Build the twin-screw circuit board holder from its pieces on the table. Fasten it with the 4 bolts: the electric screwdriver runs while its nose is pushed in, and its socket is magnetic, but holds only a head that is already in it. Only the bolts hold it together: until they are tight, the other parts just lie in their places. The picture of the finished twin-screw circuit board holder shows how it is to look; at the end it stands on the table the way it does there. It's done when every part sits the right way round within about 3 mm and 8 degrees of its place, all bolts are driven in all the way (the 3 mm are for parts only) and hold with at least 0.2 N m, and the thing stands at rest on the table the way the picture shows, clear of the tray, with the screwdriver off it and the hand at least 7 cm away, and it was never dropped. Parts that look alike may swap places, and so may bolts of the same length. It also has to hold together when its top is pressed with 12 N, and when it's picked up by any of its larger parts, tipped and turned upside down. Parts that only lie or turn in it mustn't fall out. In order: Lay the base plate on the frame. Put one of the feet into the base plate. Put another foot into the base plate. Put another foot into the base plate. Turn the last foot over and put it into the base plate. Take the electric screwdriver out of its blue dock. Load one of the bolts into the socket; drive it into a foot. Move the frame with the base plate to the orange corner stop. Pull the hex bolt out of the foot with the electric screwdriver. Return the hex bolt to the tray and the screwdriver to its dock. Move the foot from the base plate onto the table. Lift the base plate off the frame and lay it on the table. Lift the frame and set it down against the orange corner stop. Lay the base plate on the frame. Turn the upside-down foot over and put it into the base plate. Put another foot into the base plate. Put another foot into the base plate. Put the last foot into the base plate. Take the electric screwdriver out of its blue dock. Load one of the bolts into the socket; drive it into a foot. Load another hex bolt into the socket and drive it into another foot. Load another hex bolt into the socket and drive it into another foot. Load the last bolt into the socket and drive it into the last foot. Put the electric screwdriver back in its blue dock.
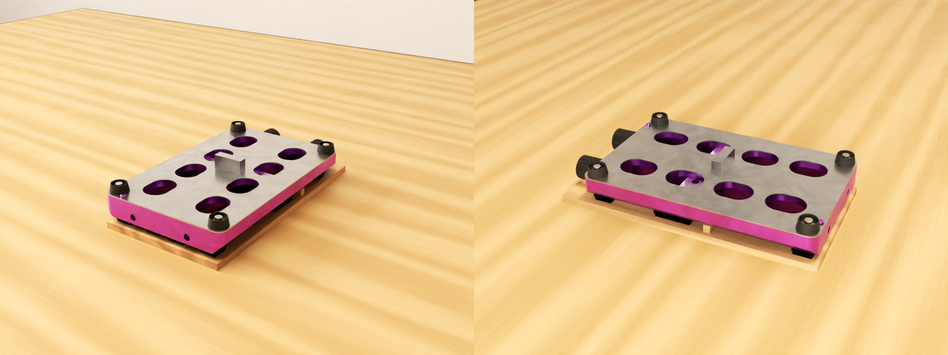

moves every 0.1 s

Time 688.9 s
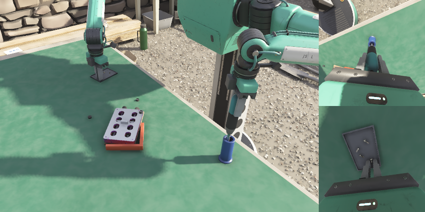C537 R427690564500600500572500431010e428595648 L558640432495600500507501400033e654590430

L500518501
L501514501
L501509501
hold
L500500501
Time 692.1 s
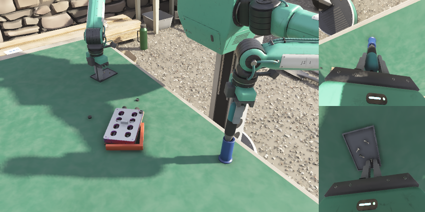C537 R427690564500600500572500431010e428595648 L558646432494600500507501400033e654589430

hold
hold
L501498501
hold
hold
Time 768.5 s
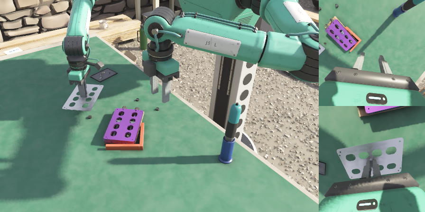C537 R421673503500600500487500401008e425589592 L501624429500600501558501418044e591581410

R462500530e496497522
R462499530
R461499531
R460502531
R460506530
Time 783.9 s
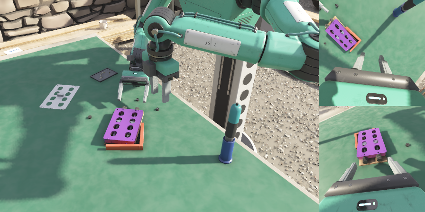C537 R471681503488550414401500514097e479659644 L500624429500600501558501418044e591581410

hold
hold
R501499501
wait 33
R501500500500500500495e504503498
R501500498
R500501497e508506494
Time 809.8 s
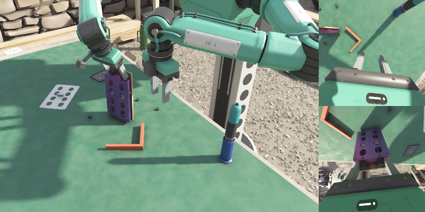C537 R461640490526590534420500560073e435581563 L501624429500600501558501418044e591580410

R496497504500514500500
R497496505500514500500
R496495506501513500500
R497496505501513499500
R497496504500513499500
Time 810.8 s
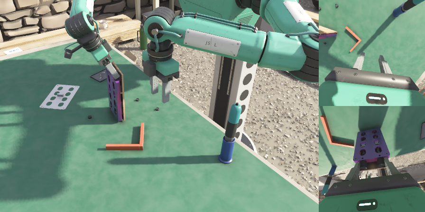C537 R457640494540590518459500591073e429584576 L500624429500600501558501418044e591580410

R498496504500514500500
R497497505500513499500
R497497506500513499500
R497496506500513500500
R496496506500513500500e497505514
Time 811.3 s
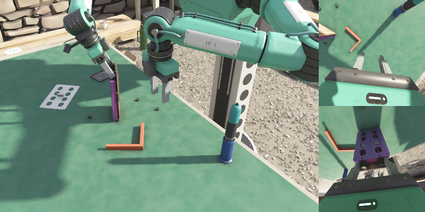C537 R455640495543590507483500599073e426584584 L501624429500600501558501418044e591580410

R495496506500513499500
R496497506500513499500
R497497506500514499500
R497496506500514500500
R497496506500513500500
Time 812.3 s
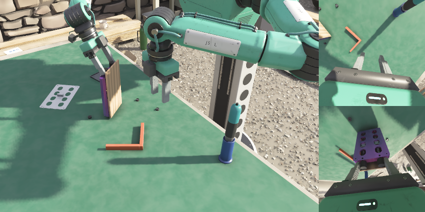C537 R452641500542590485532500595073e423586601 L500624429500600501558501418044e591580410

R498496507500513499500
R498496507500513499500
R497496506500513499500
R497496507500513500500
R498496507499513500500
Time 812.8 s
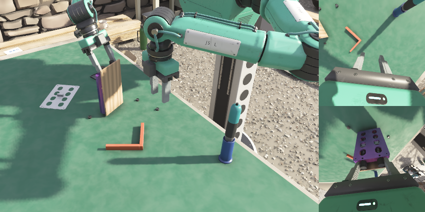C537 R450640503538589475555500584073e422586609 L500624429500600501558501418044e591580410

R499497506499513499500
R498497506499512498500
R497498506499510498500
R497499505499508499500
R498499504499506499500
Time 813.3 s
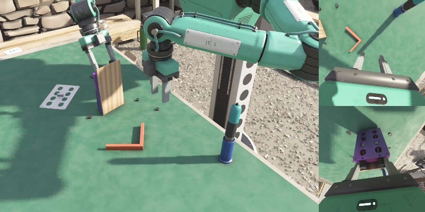C537 R449641505534588467570500572073e423586616 L500624429500600501558500418044e591580410

R500498503499504498500
R500497503499502499500
hold
R500496501499500500500
hold
hold
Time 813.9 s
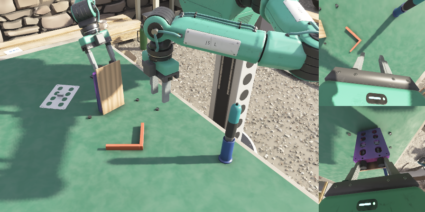C537 R448642506534588465571500570073e423586618 L500624429500600501558500418044e591580410

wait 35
R500497502498500499500
R499497503
R497497506497501498500
R496497507497500497500
R495499508496500496500
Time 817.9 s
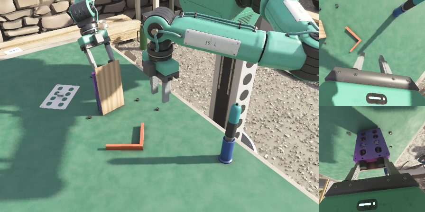C537 R447642507536585462572500570073e423588621 L500624429500600501558501418044e591580410

R493499509495500496500
R492499510494500495500
R492499510494500494500
R492499510494500494500
R491499510494500495500
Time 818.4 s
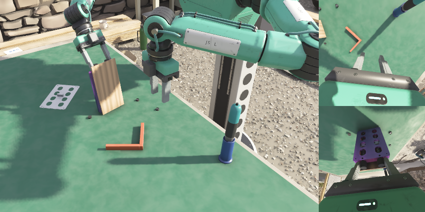C537 R443643511544578455572500570073e425592629 L500624429500600501558500418044e591580410

R491499511494500495500
R491500511495501495500
R492500511494500495500
R491500512494500495500
R491500511495500495500
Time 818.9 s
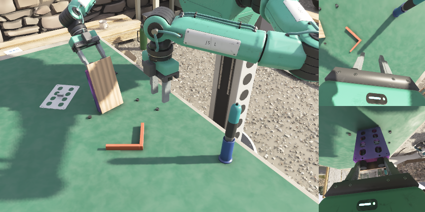C537 R438644517551568447572501569073e428597637 L500624429500600501558500418044e591580410

R492501510495500495500
R492501510494500494500
R492501511494500494500
R492502510494500495500
R492502510495500495500
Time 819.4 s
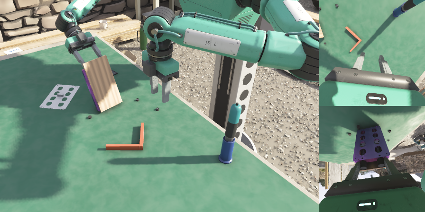C537 R433646522557557441572500570073e431602642 L500624429500600501558500418044e591580410

R493503509495500495500
R494503507496500496500
R495503506496500496500
R497502504
R499501503499501499500
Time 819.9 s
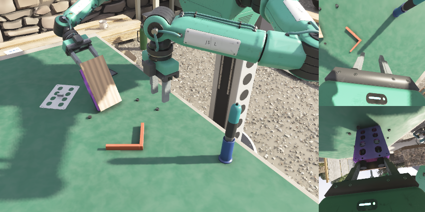C537 R429648525562547437571500570073e432605644 L500624429500600501558500418044e591580410

hold
R500500501
R501500500500500500500
hold
R501499500
hold
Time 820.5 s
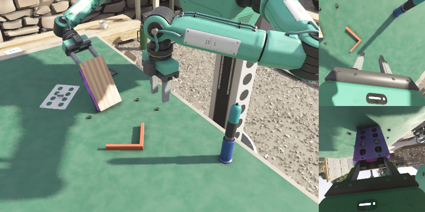C537 R429648525562547437572500570073e433606644 L500624429500600501558500418044e591580410

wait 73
R502499499
R503499498501501501500
R504498496502501502500
R505498495503500503500
R507496492505500504500
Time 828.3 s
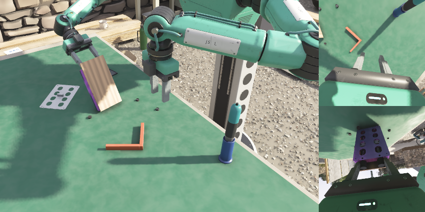C537 R430648524560550438572500570073e432604644 L501623429500600501558500418044e591580410

R510494490506500505500
R512493488507501506500
R513493487507501507500
R513493487507500507500
R513494487507500507500
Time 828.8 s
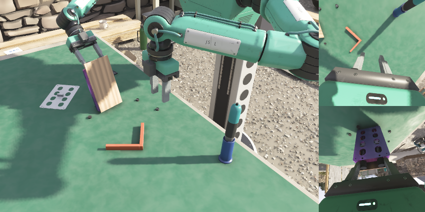C537 R436644519553564445572500569073e429598639 L501624429500600501558500418044e591580410

R513494486507500507500
R513494486507500508500
R514494487507500508500
R514495488507500508500
R514494488507500507500
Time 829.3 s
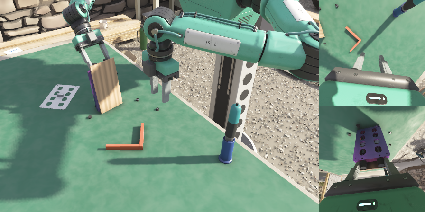C537 R443643511543579456572500569073e425592629 L500624429500600501558500418044e591580410

R513493488506500506500
R513491487505500505500
R514489487504500504500
R515490488502499503500
R515492488501498502500e498493479
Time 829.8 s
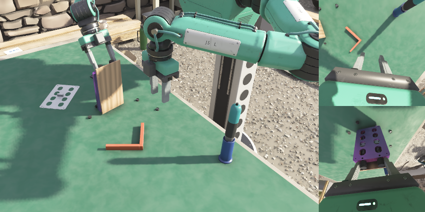C537 R449640504535587464572500570073e423587617 L500624429500600501558500418044e591580410

R512494490500495501500
R507495492500490500500
R504496494500487500500
R503496495500486501500
R503496496499487501500
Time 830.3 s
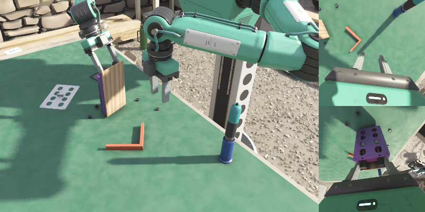C537 R453640499539588473558500581073e423586607 L500624429500600501558500418044e591580410

R503496496499487500500
R503498496499486500500
R503498496500486500500
R503498496500487500500
R503497496499487501500
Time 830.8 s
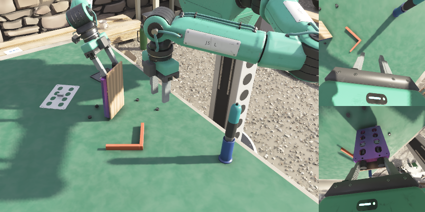C537 R455640497545588483536499593073e423587599 L500624429500600501558500418044e591580410

R503497496499486501500
R503496496500486500500
R503496495500486500500
R503496495499487500500
R503496497499487500500
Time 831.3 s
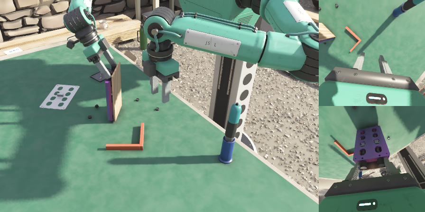C537 R456640493546588495511500599073e425587590 L501624429500600501558501418044e591580410

R503496497499486500500
R503496497500486500500
R504497497500486500500
R504497498500487500500
R503496498499487501500
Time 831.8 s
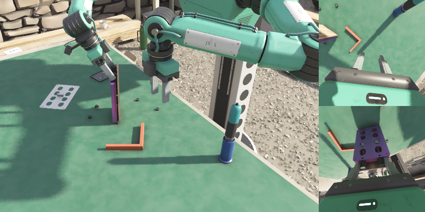C537 R458640491546588507485500599073e428587581 L501624429500600501558501418044e591580410

R503496498499486501500
R502496498500486500500
R503496498500486500500
R503496497499487500500
R504497498499486500500
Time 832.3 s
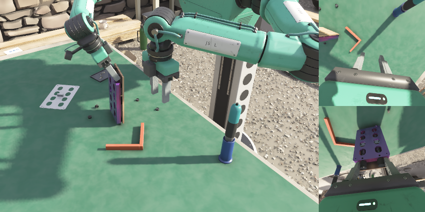C537 R459640489542589518460500592073e430586573 L501624429500600501558501418044e591580410

R504497498500486500500
R504497498500486500500
R502497498499487500500
R502497498499487500500
R502496499500486501500
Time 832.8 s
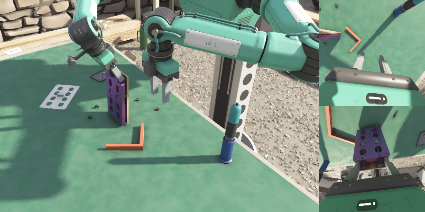C537 R461641488536589527439500579073e434585566 L501624429500600501558501418044e591580410

R503496498500486500500
R503496498500486500500
R504497498499486500500
R503497499499486500500e507493488
R503497500499487500500e507486488
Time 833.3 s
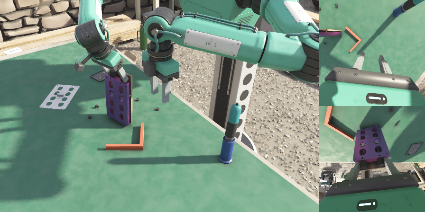C537 R462641486527590535420500560073e437583560 L501624429500600501558501418044e591580410

R502496500500487501500 Le498500500
R503497500500487501500e507491488
R504498500500487500500
R502495501498489500500
R503500505498492501500
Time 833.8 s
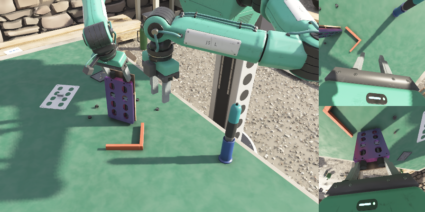C537 R463641486517590539408500540073e439578556 L501624429500600501558501418044e591579410

R502500505498495501500
R501499504499497500500
R501498503499498500500
R501497502500499500500
R501497501
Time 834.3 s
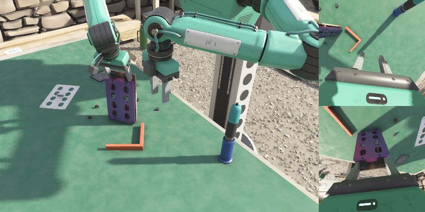C537 R464642487514592538406500534073e439578557 L501624429500600501558501418044e591579410

hold
hold
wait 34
R500497504499500500500
R500497506
R501497508498500501500
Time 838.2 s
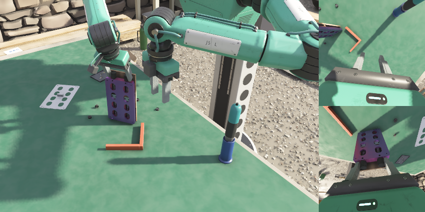C537 R464642488514592537406501534073e438578558 L501624429500600501558501418044e591579410

R502498509497499502500
R502498511495499502500
R503499513493500503500
R505501516492500503500
R505502517492499503500
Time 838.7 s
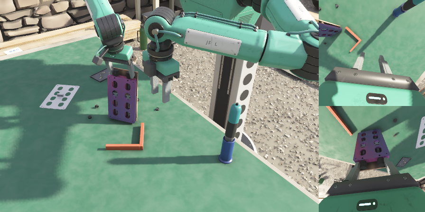C537 R466642493510596526406500533073e433577567 L501624429500600501558501418044e591579410

R505502518492498503500
R505503518492498503500
R504504517491498503500
R503504516491498503500
R503505516491498503500
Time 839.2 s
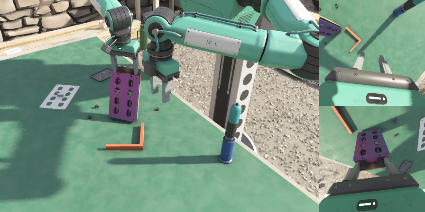C537 R468644501504599510405500530073e427577580 L501624429500600501558501418044e591579410

R503506516491498503500
R503508515491497503500
R503509515492497503500
R503509515492497503500e495505521
R502510514491497503500
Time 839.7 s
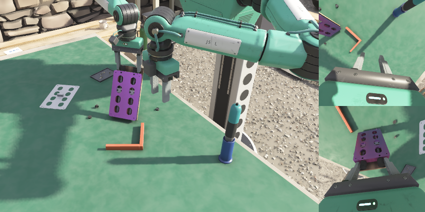C537 R470647509498600493404500527073e424579592 L501624429500600501558501418044e591580410

R501511513491497502500
R499512511491497502500
R498513510491497502500
R497514508490496502500
R497514506490496502500e500511522
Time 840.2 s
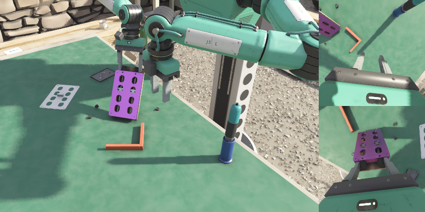C537 R470651515495597477402500521073e422583604 L501624429500600501558500418044e591580410

R498514505491497502500
R499512504491498501500
R499510505492498501500
R499507504493497500500
R499506502494497500500
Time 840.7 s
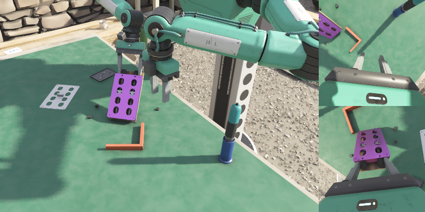C537 R469657518493592462401500517073e423589615 L501624429500600501558500418044e591580410

R499504501496498500500
R499504500497499500500
hold
hold
hold
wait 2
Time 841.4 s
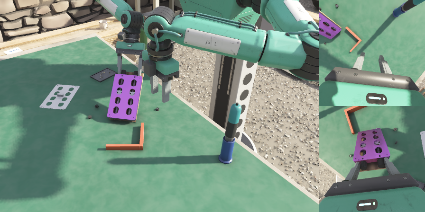C537 R469658519493591458401500515073e423590618 L501624429500600501558500418044e591580410

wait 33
R500502498
R499503497499499500500
R499505498498499500500
R500507500496500500500
R501507503495500500500e502507510
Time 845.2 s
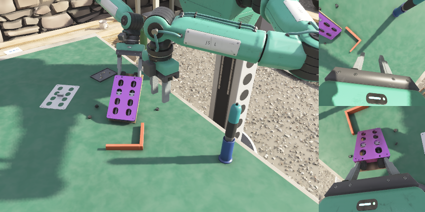C537 R469660519493589455401499515073e424592620 L500624429500600501558501418044e591580410

R501509506494500500500
R500510508493500500500
R500512508493500500500
R500513508492500500500
R501514508491500501500
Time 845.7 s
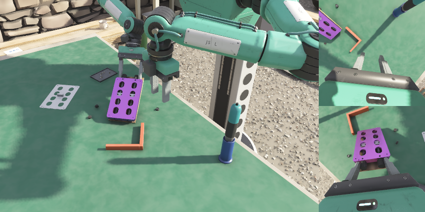C537 R469666523491582443401500514073e426598630 L501624429500600501558501418044e591580410

R501514508491500501500
R502514506491500500500
R502513502492500500500e514522518
R502511494493500500500e520535515
R501508487495499500500e522540511
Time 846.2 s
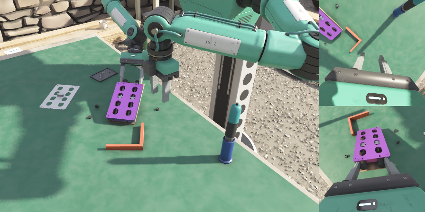C537 R469673523489572432401499515073e434611641 L500624429500600501558500418044e591580410

R500506484496499499500e517533503
R500503483497499499500e511522496
R500503483497499499500
R501503482497499499500e508518491
R501504483497499499500e511522493
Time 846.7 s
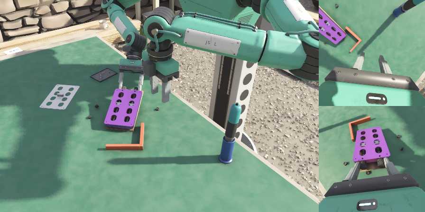C537 R468675514489569428401499515073e441625640 L500624429500600501558500418044e591580410

R501504483497499499500e512522493
R500504483497498499500e510518491
R500504483497498499500
R501503483497499499500e510516490
R501503483497499499500e515520491
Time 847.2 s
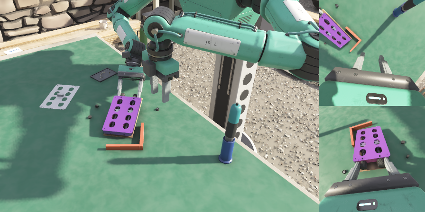C537 R468678505489565425401499514073e447636636 L500624429500600501558500418044e591580410

R501504484496499500500e520524493
R502505486495498500500e528528497
R503507491494498499500e542536505
R502509498493499500500e548535510
R501509502494500500500e535523510
